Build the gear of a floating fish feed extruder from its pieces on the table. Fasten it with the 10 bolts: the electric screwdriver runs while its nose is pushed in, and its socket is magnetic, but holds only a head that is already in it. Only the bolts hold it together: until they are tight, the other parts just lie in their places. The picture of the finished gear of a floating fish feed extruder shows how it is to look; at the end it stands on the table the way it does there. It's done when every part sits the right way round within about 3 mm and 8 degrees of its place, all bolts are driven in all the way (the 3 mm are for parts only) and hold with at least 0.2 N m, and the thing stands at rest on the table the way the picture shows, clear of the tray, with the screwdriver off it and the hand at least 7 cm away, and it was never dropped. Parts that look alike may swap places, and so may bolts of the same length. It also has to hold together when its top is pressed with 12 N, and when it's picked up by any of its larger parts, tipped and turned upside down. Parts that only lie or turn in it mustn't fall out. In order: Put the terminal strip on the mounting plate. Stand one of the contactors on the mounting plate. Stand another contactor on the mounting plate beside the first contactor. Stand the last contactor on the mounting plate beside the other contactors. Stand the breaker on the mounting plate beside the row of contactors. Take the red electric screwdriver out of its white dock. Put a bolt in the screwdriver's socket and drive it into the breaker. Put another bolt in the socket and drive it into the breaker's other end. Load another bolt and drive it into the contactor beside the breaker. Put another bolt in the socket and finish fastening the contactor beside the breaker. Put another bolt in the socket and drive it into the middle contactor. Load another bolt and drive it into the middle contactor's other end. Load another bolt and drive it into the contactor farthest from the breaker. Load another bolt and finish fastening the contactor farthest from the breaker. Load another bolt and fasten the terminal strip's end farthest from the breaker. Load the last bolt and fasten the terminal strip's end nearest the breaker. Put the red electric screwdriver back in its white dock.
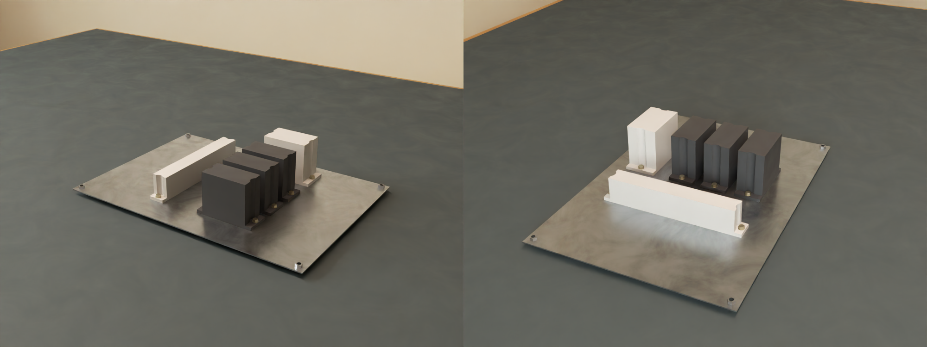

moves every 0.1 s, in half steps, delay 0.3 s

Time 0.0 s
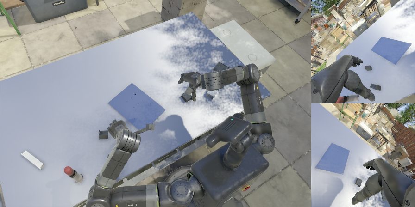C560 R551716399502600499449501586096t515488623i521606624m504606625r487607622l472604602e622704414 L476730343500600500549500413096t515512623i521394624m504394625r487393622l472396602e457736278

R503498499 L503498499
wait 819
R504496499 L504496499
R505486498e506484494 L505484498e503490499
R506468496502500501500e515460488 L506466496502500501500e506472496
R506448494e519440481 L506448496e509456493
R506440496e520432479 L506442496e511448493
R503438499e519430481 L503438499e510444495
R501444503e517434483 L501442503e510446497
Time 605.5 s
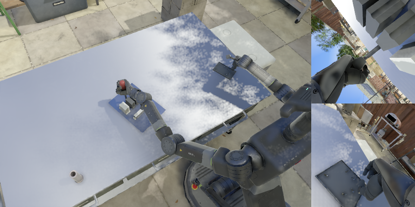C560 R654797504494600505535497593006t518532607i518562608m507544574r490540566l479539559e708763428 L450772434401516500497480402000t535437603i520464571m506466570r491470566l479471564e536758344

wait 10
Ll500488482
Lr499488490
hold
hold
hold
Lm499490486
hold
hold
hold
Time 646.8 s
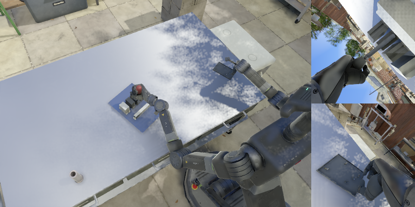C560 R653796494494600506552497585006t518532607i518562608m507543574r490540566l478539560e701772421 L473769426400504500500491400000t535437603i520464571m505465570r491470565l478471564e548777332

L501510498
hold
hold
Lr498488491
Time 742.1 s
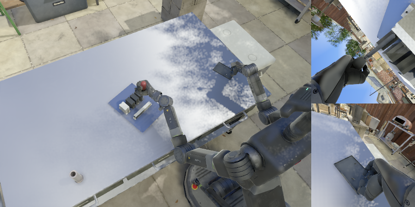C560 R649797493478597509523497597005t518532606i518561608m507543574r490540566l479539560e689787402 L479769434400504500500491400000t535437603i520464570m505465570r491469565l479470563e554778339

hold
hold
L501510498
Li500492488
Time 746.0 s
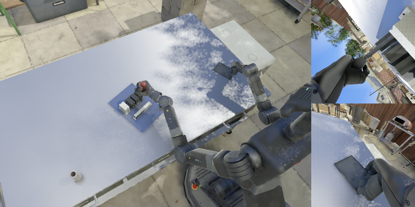C560 R649797493478597509523497597005t518532606i518561608m507543574r490540566l479539560e689787403 L479770434400504500500491400000t535437603i520464570m506465569r491470565l478471563e554779339

hold
hold
Lr499488492
Lm499490487
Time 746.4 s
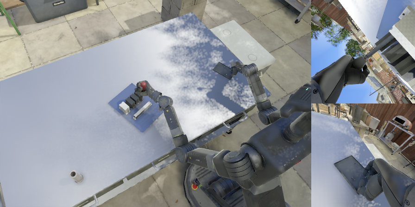C560 R649797493478597509523497597005t518532606i518561608m507543574r490540566l479539560e689787403 L479770434400504500500491400000t535437603i520464570m506465570r491470565l479471563e556779340

hold
Li501493486
hold
Lm500490487
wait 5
Ll499489484
hold
Lm501490487
Lr498489491
hold
hold
Lr499489491
hold
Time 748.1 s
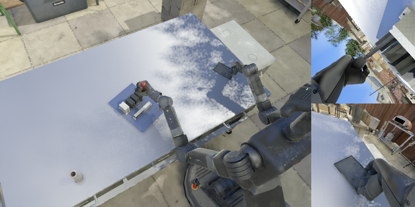C560 R649797493478597509523497597005t518532606i518561608m507543574r490540566l479539560e689787403 L479770433400504500500491400000t535437603i520464570m506465570r491469565l478471563e556779340

hold
hold
Li501493485m500490487
hold
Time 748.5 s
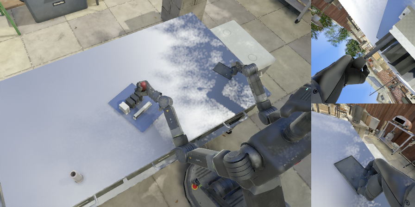C560 R649797493478597509523497597005t518532606i518561608m507543574r490540566l479539560e689787403 L479770434400504500500491400000t535437603i520464570m506465570r491469565l478471563e556779340

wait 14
Lm499490487
hold
hold
Ll500488484
Lm500490487
hold
hold
hold
hold
Lm501490487
hold
hold
Ll499489483
hold
Lm500490487
hold
Li500492486
hold
Lr500489491
hold
Li501492487
Lr499489491
hold
hold
hold
hold
hold
hold
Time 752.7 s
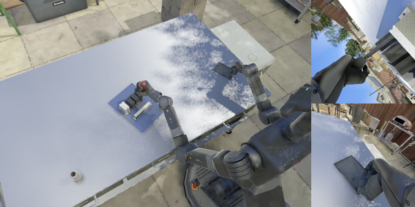C560 R649797493478597509523497597005t518532606i518561608m507543574r490540566l479539560e689787403 L479770433400504500500491400000t535437603i520464570m506465570r491469565l478470563e556779340

Lm500490486
R493508502 L501498498r498489491
R483522507 L503484497500500500500
R476534509500498500500e503498503 L506466496
R478536509 L507448492
R490530503500498500500e511496504 L510428491l500489483
R496524499e512498502 L508422490
R499518497 L504426495r499489490
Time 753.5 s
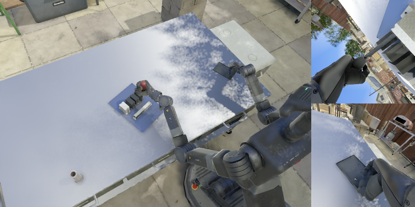C560 R646802494478597508523497597005t518532606i518561608m507543574r490540566l479539560e688787403 L479768433400504500500491400000t535437603i520464570m505465570r491469565l478470563e555779340

R500512500 L501440496
L501460496
R501502498 L501480496
hold
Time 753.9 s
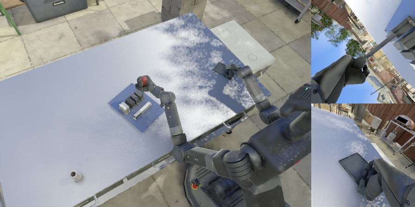C560 R645807495478597508522497598005t518532606i518561608m507543574r490540566l479539560e690787403 L481754432400504500499491400000t535437603i520464570m505465570r491469565l479470563e552776341

hold
Rt499500501
hold
hold
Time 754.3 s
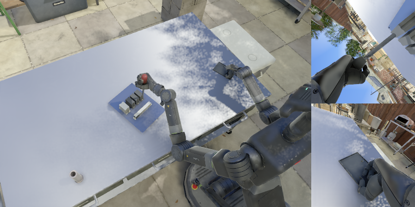C560 R645807495477597508522497598005t518532606i518561608m507543574r490540566l479539560e690787403 L481750432400504500500491400000t535437603i520464570m505465570r491469565l479470563e550775341

Li501492487
Ll499489483
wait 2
Rt500504500i500494499
hold
Rt500504500i500495500
Ri501495500
Ri501495500
Rt500502500
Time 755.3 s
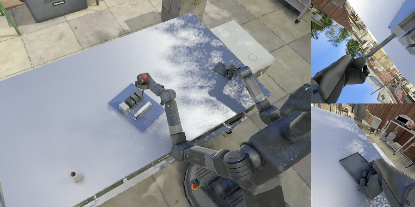C560 R644807495477597508522497598000t518536606i519556608m507543574r490540566l479539560e690787403 L481750432400504500500491400000t535437603i520464570m505465570r491469565l478470563e550775341

Rt500502500i500498500
R503502499t500504500
Rt500501500
Rt500501499i500497498m500500499
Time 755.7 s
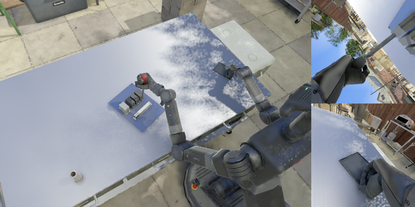C560 R644808495478597508522497598000t518538606i519552608m507543574r490540566l479539560e690787403 L481750432400504500500491400000t535437603i520464570m505465570r491469565l478470563e550775341

Rt500503498i501495497m500500497r500500497l500500497
Rl501500497
Rt500504498i501495497m500500497r500500497
Rm500500497r500500497l501501498
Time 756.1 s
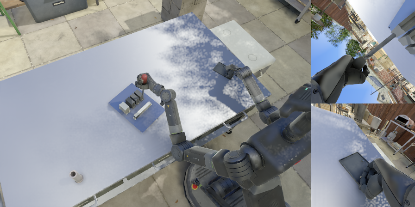C560 R645808495478597508522497598000t518539606i519552608m507543574r490540566l479539559e690787403 L481750432400504500500491400000t535437603i520464570m505465570r491469565l478470563e550775341

R501502498m500500497l500500498
Rm500500497r500500497l500500498
Rm500500497r500500497l500500498
Rm500500497l500501498 Ll500489483
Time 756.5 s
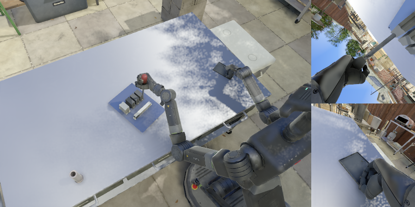C560 R645808495478597508522497598000t518539606i519551608m507543570r490540562l479540556e690787403 L481750432400504500500491400000t535437603i520464570m505465570r491469565l478470563e550775341

Rm500500497r500501497l500501498
Rm500500497l500501498
Rm500501498
Rr499501499l500501499
